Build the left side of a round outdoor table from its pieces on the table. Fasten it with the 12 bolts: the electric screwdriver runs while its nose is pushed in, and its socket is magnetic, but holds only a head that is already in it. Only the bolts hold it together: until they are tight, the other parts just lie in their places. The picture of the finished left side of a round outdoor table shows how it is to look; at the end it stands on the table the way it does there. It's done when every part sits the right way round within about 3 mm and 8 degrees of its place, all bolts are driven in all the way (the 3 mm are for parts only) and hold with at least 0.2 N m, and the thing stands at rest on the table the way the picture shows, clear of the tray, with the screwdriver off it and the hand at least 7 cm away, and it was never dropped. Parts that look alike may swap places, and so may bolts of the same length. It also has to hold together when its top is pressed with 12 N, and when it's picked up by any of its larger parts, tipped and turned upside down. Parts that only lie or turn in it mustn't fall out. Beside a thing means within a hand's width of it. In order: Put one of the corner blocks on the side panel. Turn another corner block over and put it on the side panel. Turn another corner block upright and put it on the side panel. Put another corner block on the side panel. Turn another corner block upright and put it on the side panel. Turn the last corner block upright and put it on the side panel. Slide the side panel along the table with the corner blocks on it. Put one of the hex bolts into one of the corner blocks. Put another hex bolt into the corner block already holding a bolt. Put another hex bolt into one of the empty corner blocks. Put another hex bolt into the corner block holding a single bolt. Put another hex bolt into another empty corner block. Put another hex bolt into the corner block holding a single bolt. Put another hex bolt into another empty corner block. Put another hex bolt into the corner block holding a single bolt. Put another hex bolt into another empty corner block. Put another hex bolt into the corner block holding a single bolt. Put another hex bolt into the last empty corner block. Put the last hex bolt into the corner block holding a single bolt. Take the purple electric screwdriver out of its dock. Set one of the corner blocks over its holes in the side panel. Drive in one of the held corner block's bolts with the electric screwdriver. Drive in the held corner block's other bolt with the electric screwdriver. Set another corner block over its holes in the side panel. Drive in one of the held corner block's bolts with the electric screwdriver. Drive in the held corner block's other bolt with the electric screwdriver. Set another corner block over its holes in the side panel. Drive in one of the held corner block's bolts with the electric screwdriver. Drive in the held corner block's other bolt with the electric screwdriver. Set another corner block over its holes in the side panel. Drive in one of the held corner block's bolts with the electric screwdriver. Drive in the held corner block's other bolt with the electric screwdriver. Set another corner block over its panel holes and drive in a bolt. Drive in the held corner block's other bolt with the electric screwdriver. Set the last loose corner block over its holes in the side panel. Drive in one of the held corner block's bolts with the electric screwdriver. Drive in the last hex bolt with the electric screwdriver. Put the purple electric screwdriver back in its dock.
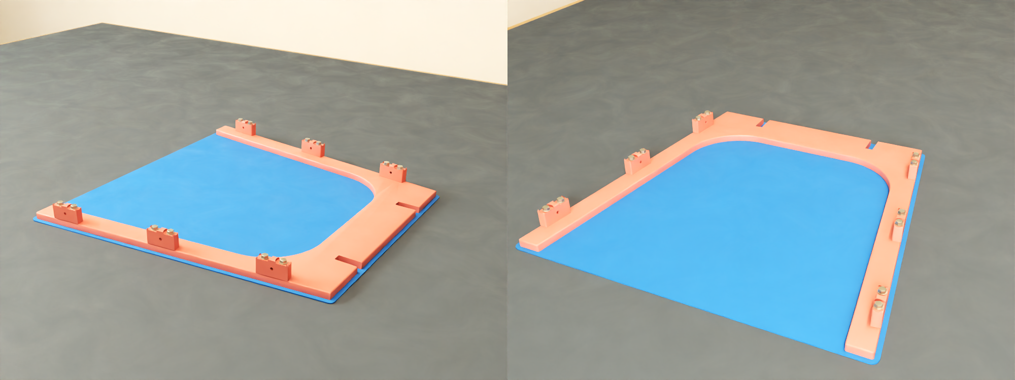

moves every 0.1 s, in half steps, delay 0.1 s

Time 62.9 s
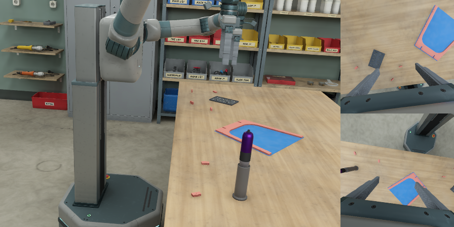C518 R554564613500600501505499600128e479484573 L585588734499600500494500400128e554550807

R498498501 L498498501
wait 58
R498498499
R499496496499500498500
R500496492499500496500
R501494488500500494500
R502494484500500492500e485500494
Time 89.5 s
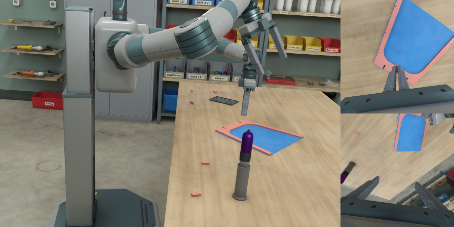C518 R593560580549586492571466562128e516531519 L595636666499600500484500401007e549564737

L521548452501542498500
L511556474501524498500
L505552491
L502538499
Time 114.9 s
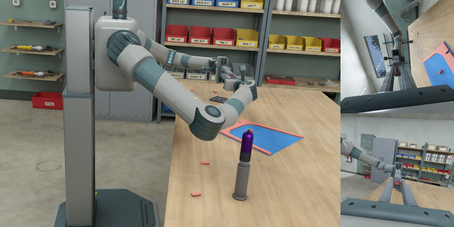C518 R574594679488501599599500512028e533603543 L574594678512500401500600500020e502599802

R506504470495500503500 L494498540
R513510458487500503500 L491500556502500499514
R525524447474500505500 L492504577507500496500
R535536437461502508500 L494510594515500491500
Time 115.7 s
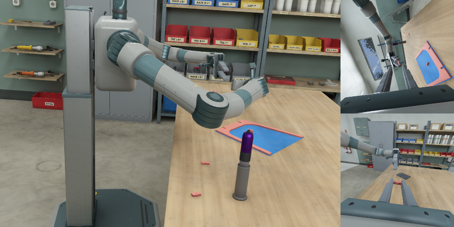C518 R582603665489528595599510509028e534587536 L573597700512511401508599512034e492592812

R560562415428514514500 L505536636551510472500
R560562415428516512500 L505536636551512472500
R559560412429518510500 L505534638553514473500
R559560410430518508500 L505534638552516475500e496448514
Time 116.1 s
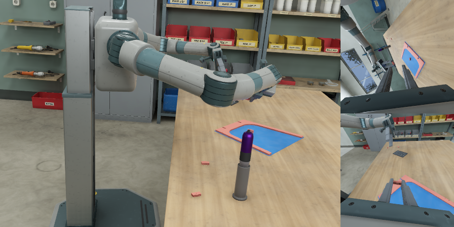C518 R592614651491562578598519496028e540570537 L574603722511536407524589538034e488582817

R560558408428520506500 L507536638552520475500
R560556408429522504500 L506536640552522477500
R560554408429522502500 L506536640551524478500
R557552410432522500500 L504534640551524480500
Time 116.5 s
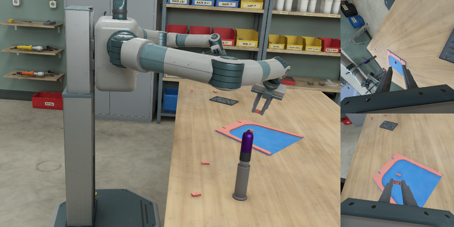C518 R602624636495587548596518478028e546559544 L575610745509560421542570558034e486575820

R553554417436522499500e542464575 L504532640553526481500
R547558426443520497500 L506530642552528483500
R536564441455516496500 L505530644552530485500
R525570459468510496500 L507532645551532487500
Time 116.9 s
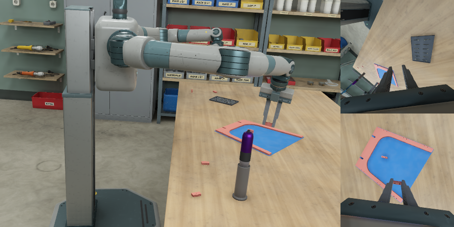C518 R612633622498599514592507461028e552552555 L576615769507580440558546568034e487570820

R512568478 L507530643551534489500
R505560491 L508528641552534491500
R499544496 L506526640551534495500
R499526498500500500500 L507524638551534497500
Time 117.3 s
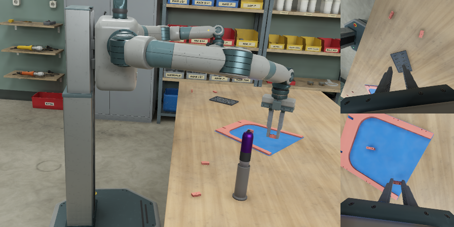C518 R616644617500600500590500456028e555556561 L578621794504593463572523565034e489566819

R498512499 L504522632548534498500
L503520619542530499500
L502514592533524499500
L503510565525518500500
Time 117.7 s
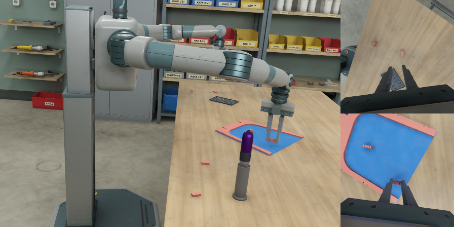C518 R616648617500600500590500456028e555558561 L578625816501599488584506554034e492564818

L503506536516512500500
hold
hold
hold
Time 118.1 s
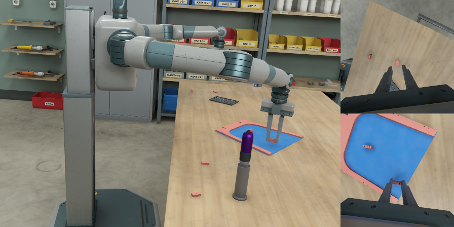C518 R616648617500600500590500456028e555558561 L579627825500600499588501547034e493564817

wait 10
R496500499
R496502499
R499506498
R499508498
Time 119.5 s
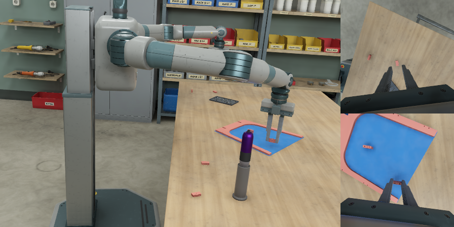C518 R616648617500600500590500456028e555558561 L579627825500600500588500547034e493564817

R499510498
R496512499
R496512499
R497512497
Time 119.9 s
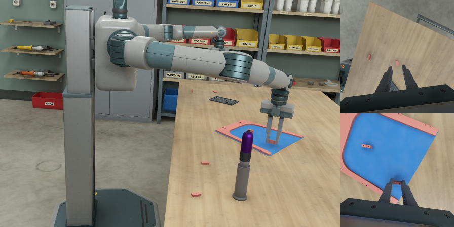C518 R616650617500600500590500456028e555559561 L579627825500600500588500547034e493564817

R499510498
R499508498
hold
R498504499
